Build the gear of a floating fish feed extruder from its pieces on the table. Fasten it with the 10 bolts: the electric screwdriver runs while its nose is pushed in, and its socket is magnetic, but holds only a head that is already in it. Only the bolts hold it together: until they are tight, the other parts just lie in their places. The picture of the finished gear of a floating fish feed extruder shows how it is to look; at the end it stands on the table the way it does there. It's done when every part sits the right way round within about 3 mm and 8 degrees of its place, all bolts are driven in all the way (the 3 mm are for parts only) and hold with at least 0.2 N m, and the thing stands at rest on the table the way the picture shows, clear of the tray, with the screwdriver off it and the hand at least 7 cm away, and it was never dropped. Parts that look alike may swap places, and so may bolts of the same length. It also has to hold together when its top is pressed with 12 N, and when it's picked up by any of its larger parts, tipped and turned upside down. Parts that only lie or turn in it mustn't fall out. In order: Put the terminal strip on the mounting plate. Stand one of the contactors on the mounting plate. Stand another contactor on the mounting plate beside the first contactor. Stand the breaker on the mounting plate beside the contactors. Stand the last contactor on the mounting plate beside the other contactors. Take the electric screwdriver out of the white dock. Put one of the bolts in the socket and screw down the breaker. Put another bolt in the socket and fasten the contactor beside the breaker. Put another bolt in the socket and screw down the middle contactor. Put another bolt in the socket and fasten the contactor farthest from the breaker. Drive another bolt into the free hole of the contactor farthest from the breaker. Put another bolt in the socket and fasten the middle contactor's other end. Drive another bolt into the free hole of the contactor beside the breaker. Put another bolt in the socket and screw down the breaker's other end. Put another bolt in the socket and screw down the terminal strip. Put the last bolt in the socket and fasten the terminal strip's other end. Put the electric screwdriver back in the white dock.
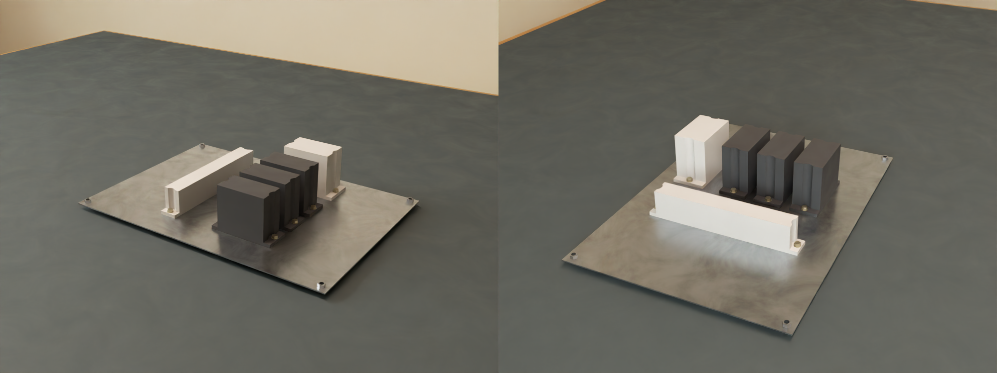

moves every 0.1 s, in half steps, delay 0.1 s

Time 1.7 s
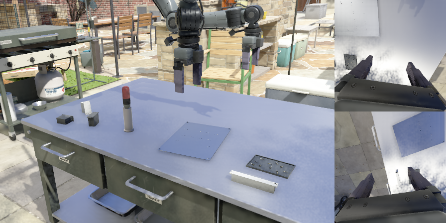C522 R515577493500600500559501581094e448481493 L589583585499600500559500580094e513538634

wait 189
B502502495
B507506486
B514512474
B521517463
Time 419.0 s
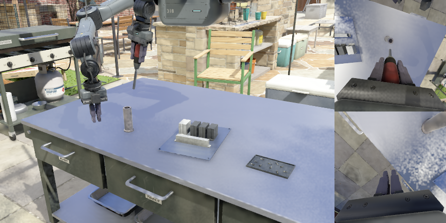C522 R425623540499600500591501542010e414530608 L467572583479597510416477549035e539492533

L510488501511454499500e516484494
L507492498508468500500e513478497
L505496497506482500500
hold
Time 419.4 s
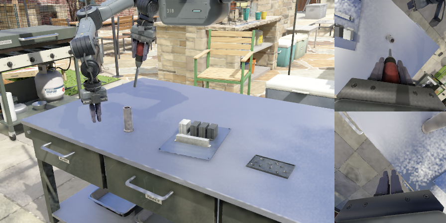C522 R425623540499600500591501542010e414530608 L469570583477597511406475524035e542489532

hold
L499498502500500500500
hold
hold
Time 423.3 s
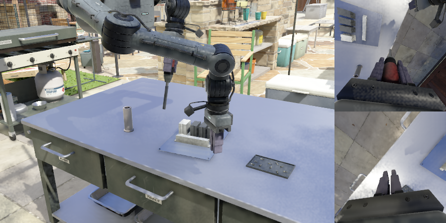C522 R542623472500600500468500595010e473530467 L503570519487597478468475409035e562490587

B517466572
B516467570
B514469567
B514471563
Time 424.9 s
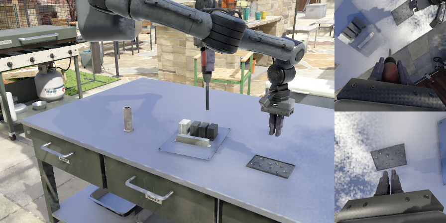C522 R592623498500600500422501562010e537530458 L534570517500597475522475406035e547490606

hold
hold
hold
hold
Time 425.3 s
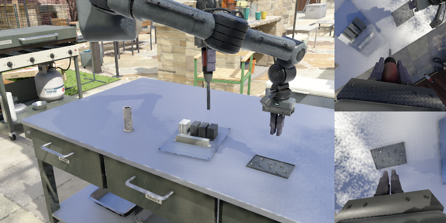C522 R592623499500600500421501562010e537530458 L534570518500597475523475406035e547490606

hold
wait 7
R500502500 L500500500
R503514503 L499514502
R504532507500498500500 L501530504500498500500
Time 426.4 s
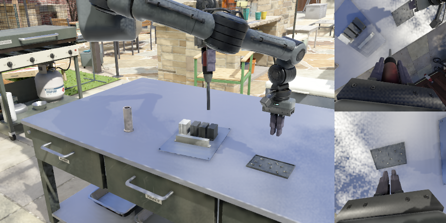C522 R593625499501600500421501562010e537531459 L534572518500597475523475406035e547491606

R505550512500496500500 L507548506500496500500
R509558515500496500500 L511558507500494500500
R508548510500496500500 L507550506
R504532507 L505532503500498500500
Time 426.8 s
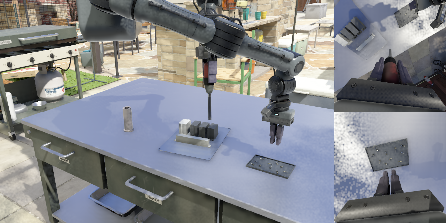C522 R594636502500600500419500559010e538536467 L535583519501597475526476406035e548498606

R502516501 L502514501
L500502500
hold
hold
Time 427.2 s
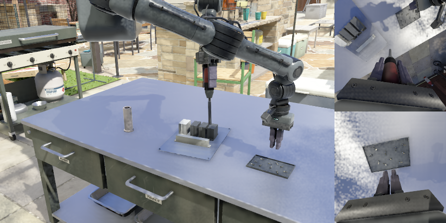C522 R594638502500600500419500559010e537537469 L536585519501597475526476407035e548499606

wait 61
R496502499
R485506494501502498500
R470510488503506497503
R457512482505510497503
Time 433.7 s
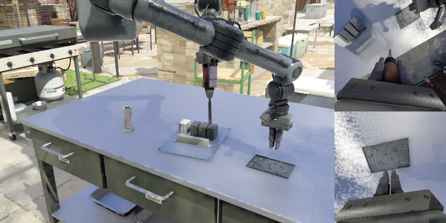C522 R592639501501600500420501560010e535538463 L536585519501597475526476407035e548499606

R455518482505512497503
R464528486505510497503
R473534491502506499497
R487530494
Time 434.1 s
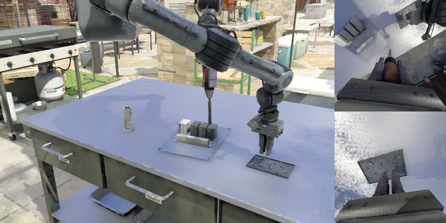C522 R583644497504600503425500566013e530542453 L536585519501597475526475407035e548499606

R495520495
R501508498500500500505
R501502498
hold
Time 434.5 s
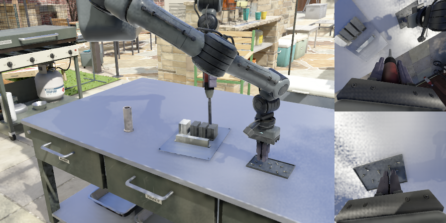C522 R582647497504600503425501567008e529544453 L536585519501597475526476407035e548499606

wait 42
R500504500
R500512500
R500520500
R502520501
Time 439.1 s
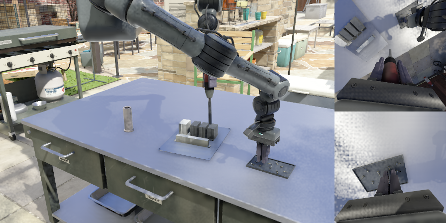C522 R582650496503600503425500567008e529545454 L536585519501597475526476407035e548499606

R504516501
R501512502
R499508502
R499506502
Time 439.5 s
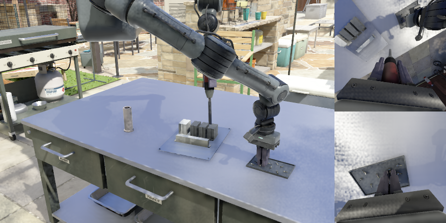C522 R582652497503600503425500567008e529546456 L536585519501597475526475407035e548499606

hold
R499506502502500499492
hold
hold
hold
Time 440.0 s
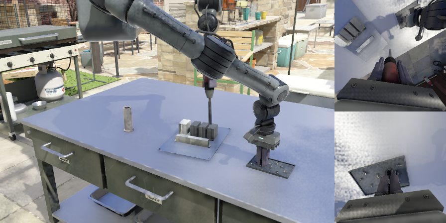C522 R582652497504600504425500567002e529546456 L536585519501597475526475407035e548499606

hold
hold
hold
hold
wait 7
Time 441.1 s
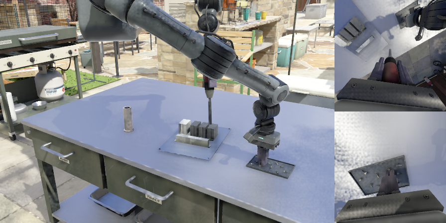C522 R582652497504600504425500567001e529546456 L536585519501597475526475407035e548499606

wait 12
R500500500
R498486499
R498468499
R502456499e507474481
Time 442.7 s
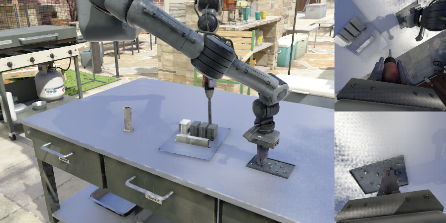C522 R582649497504600504425500567001e529545453 L536585519501597475526476407035e548499606

R499456498501492496500
R488462499504476491500
R477472500508460484500
R473484501508450477500
